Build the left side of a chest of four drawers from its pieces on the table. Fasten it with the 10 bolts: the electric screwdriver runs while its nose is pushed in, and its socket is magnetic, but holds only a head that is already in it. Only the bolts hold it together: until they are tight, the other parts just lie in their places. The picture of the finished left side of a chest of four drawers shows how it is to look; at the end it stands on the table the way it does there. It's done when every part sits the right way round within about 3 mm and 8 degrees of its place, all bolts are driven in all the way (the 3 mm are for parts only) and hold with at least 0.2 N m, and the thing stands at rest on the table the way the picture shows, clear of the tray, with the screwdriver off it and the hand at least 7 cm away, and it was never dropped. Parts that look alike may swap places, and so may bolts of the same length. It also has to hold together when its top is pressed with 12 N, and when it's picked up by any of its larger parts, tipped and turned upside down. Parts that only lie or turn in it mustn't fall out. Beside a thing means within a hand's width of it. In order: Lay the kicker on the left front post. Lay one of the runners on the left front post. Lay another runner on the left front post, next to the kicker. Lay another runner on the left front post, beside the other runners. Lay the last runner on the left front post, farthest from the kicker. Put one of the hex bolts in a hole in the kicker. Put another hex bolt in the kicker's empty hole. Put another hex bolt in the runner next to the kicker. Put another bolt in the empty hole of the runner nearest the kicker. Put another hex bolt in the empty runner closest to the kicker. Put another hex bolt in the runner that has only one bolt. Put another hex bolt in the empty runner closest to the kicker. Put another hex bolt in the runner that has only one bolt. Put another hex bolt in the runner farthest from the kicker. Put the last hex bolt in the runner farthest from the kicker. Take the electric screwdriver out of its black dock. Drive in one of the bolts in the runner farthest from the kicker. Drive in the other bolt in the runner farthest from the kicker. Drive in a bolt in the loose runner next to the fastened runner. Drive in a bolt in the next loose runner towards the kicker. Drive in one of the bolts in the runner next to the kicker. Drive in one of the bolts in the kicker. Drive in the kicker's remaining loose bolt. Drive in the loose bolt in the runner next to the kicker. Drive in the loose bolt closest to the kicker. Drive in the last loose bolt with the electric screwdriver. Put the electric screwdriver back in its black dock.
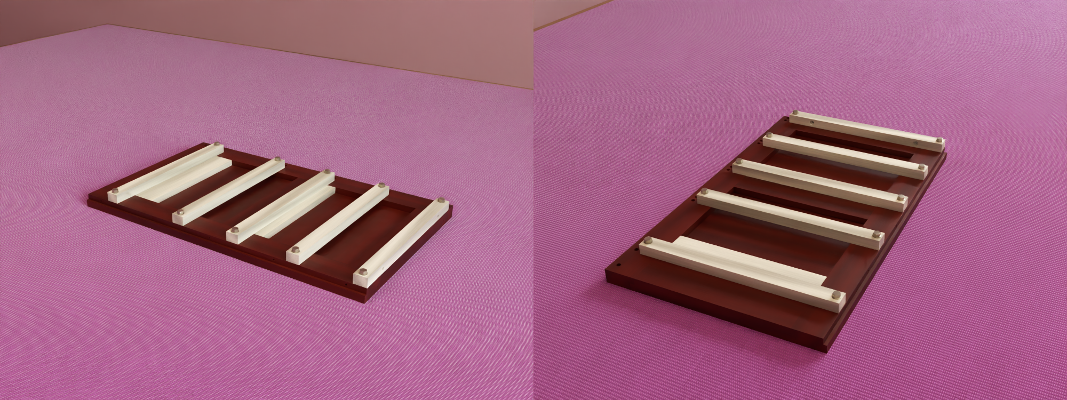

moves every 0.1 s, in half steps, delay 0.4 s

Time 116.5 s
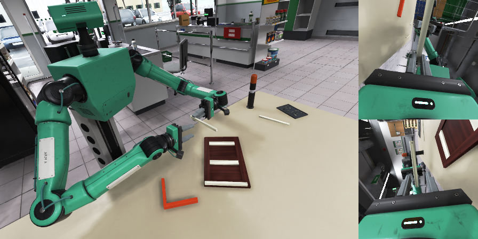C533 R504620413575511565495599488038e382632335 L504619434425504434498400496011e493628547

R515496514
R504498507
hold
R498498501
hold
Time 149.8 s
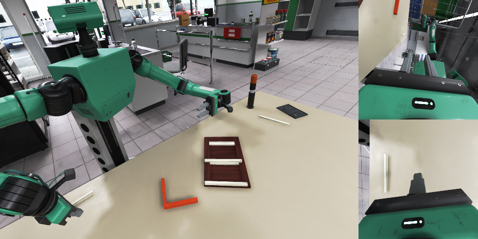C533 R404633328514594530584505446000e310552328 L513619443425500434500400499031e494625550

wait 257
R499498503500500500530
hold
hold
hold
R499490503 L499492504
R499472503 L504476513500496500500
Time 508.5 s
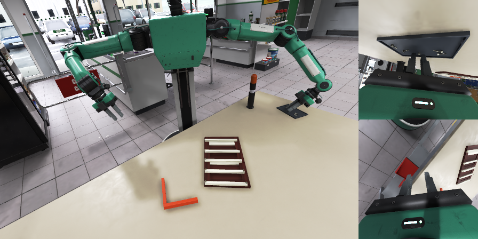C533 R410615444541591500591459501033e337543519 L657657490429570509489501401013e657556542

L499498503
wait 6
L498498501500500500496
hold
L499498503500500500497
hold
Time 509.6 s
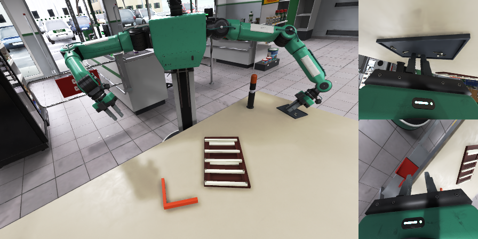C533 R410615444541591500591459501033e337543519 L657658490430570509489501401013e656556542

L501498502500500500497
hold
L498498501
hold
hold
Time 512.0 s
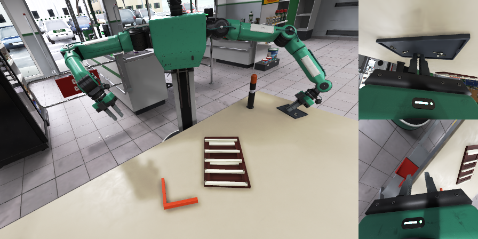C533 R410615444541591500591459501033e337543519 L657658490429570509489501401006e656557542

L441462445469514487500
L432474435469516487500
L429482432469516487500
L428486430468516485500
L430486429467516483500
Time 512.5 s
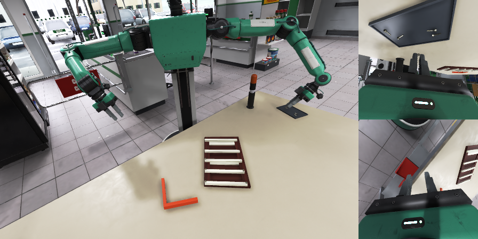C533 R410615444541591500591459501033e337543519 L652647486434575503483489402006e658544546

L428488430469516482500
L428490430471518482500
L428492430471518482500
L429492432473518479500
L427494434473518479500
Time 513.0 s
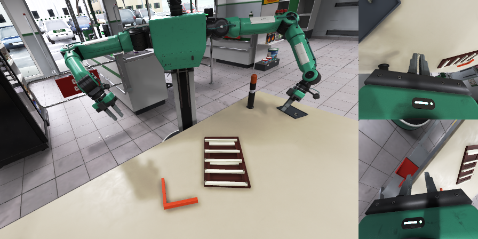C533 R410615444541591500591459501033e337543519 L634643467444582489465465413006e658540546

L427492433474518477500
L426492431476518476500
L426494431476518476500
L427496433476520476500
L426494431477520474500e473560439
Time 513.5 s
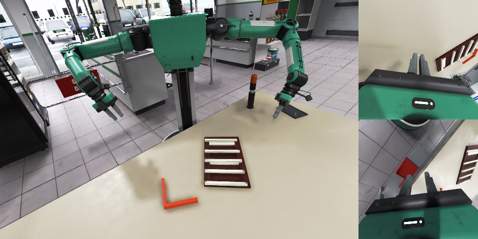C533 R409615444541591500591459501033e337543519 L614641448457587476444453432006e657550542

L429494432479518473500
L426492431479518473500
L427494433481518472500
L426496431482518470500
L426498431482518470500
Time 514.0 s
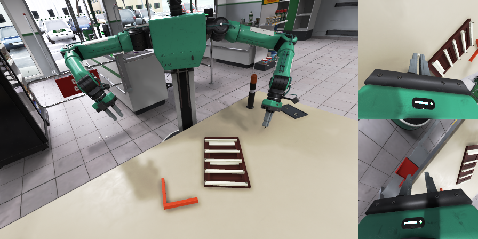C533 R409615444541591500591459501033e337543520 L592639427473588461421456457006e650569525

L428498430482518470500
L431502431484518469500
L431506431486518469500e430528417
L436512440489516470500
L456530459489514472500
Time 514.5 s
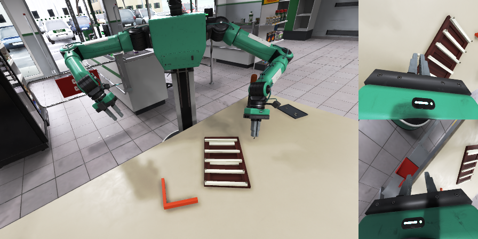C533 R409615443541591500591459501033e337543520 L572639408488586450406474478006e636584505

L477546480491512478500
L492546496496508489500
L501536504499502496500
L503518503
hold
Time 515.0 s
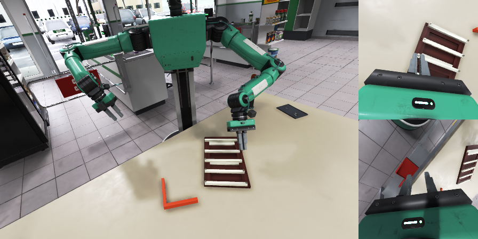C533 R409615443541591500591459501033e337544520 L556644392503581441400499494006e620591490

L501498502
hold
hold
hold
hold
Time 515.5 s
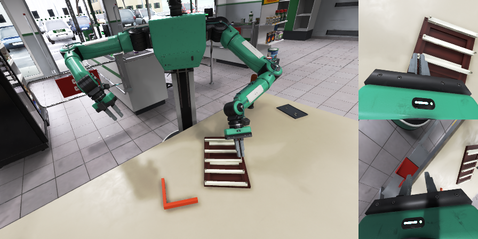C533 R409615444541591500591459501033e337544520 L555650392504580440400503496006e618593490

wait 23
L501502502
L501504502
L501506504
L501504504
L501504502
L501502502
hold
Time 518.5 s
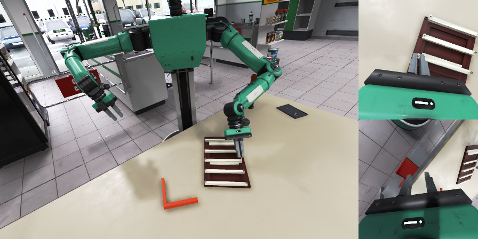C533 R409615444541591500591459501033e337544520 L555651392504580440400503496006e618593490

hold
L503500501
L503502501
L501502502
L501504502
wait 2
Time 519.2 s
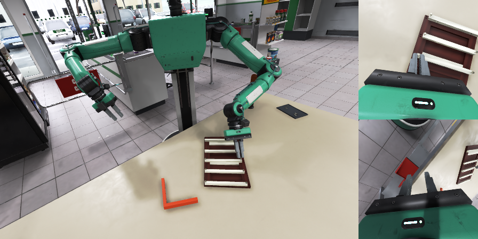C533 R409615444541591500591459501033e337544520 L555652392504580440400503496006e618594491

hold
hold
hold
hold
hold
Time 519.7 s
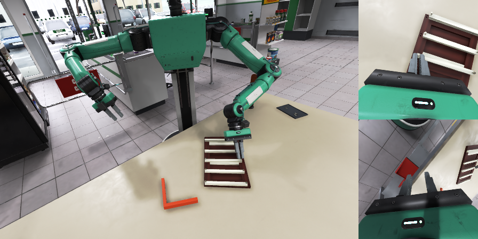C533 R409615444541591500591459501033e337544520 L555653392504580440400503496006e618594491

hold
hold
hold
hold
hold
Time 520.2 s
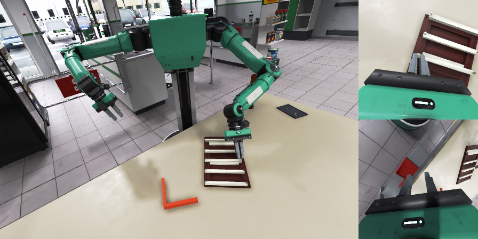C533 R409615444541591500591459501033e337544520 L555653392504580440400503496006e618594491

hold
hold
hold
hold
hold
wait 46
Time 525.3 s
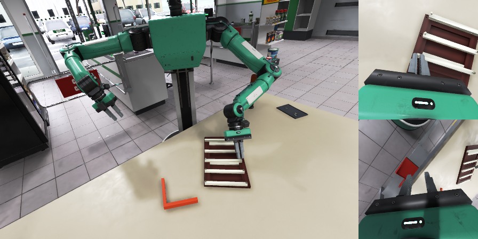C533 R409615444541591500591459501033e337544520 L555653392504580440400503496006e618594491

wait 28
L501498502500500500507
hold
hold
hold
L503490501
L501468502501498504500
L507450510503494510500e520478502
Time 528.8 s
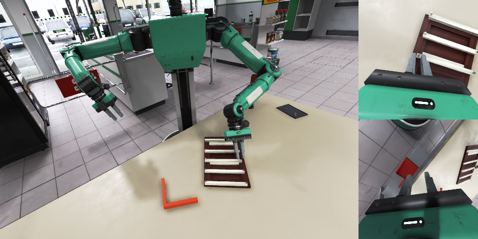C533 R409615444541591500591459501033e337544520 L555653392504580440400503496013e618594491

L525444528504490520500
L546454547506486527500
L562472565509482531500
L571486572512482532500
L574494576512482532500
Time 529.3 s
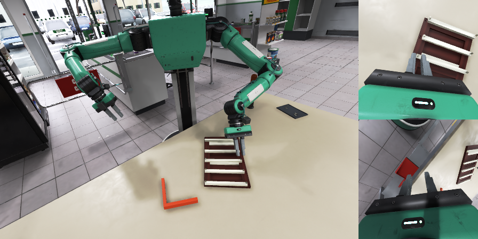C533 R409615443541591500591459501033e337543520 L556646394502581442400498493013e623590493

L574496578513482529500e567450580
L572496578515482529500
L574496578515480529500
L572498578515480529500
L575496579517482528500
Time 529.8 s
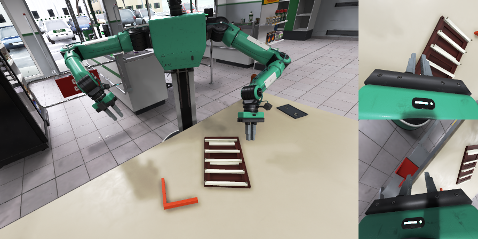C533 R409615444541591500591459501033e337543520 L572640409489585448406474478013e638584509

L574498576517482528500
L573500574518482526500
L574500578520480525500
L572500578520480525500
L572500578522482525500
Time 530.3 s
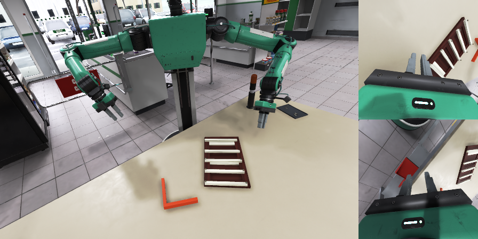C533 R409615444541591500591459501033e337543520 L594640432473587458423454455013e654562533

L570500577522482525500
L570502577524482524500
L570502577524482524500
L570500577524482522500
L572498578525480521500
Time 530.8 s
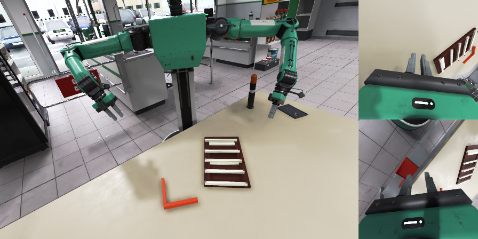C533 R409615444541591500591459501033e337543520 L613640452460586469444450434013e658541546

L570500577527482521500
L570502577527482519500
L569504575529484518500
L570504577529484518500
L572506578530484516500
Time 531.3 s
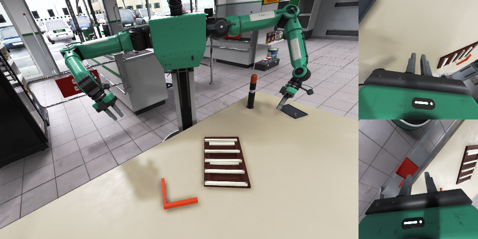C533 R409615444541591500591459501033e337543519 L631641471448583478465457417013e658531550

L572508576530484516500
L569514573529484514500
L557524562527486513500
L533538540524490511500
L514548519519492509500
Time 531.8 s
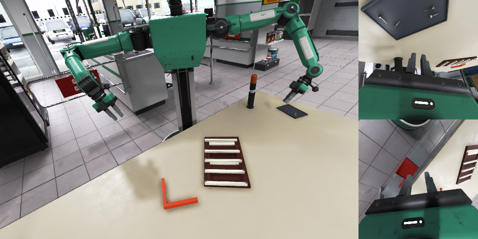C533 R409615444541591500591459501033e337543519 L653642493436577492488479403013e658530550

L504546507511496503500
L499532503
L499514503
L499502503
hold
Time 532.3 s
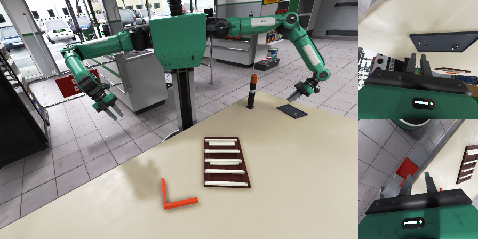C533 R410615444541591500591459501033e337543519 L664651504429570500500500400013e658544547

hold
hold
hold
hold
hold
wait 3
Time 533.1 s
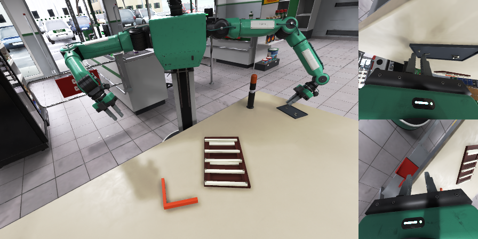C533 R410615444541591500591459501033e337543519 L664654504429571501499501400013e658546546

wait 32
Le500508506
Re501502497
hold
L500492500500500500500e498504507
hold
L501498502e499508511
hold
Le499510511
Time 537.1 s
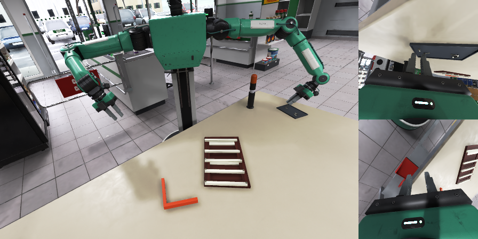C533 R409615444541591500591459501033e337543519 L664654504429570501499501400013e658547548

Le498510513
Le496514516
Le497514518
Le496518520
Le496522522
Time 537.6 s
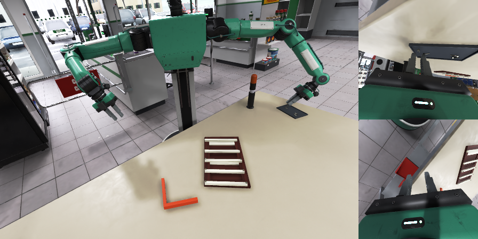C533 R409615444541591500591459501033e337544520 L664655504429570501499501400013e658549550

L498496501e493526525
Le492532528
Le490534528
Le489542531
Le485542528
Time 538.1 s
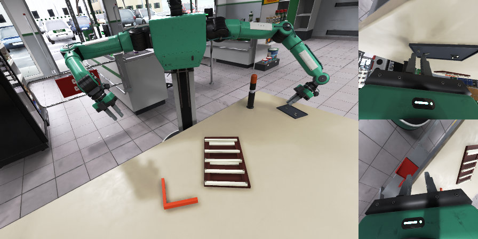C533 R410615444541591500591459501033e337544520 L664655504429570501499501400013e657554556

Le485544526
Le484546522
Le481550520
L498498501500492500500e483536520
L499502503500482500500
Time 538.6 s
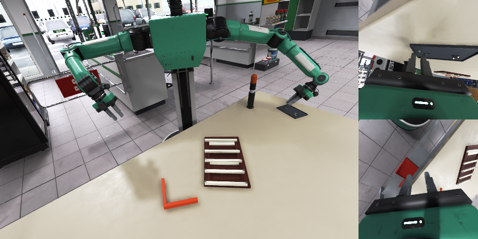C533 R410615444541591500591459501033e337544519 L664654504429570501499501400013e654563562

L501502502500476500500e486516529
L499502503500474500500
L498502501500480500500
hold
hold
